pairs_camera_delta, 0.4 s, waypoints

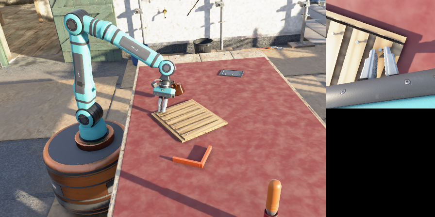R -7 7 1606, -13 98 13, -87 -18 46, 15. Base. Camera 832, -8 -87 -49

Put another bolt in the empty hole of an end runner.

position x=+2 y=-31 z=-9 rotation rx=-0.1 ry=+0.6 rz=+0.1 | base forward=+0 left=+0 turn_left=+0.0
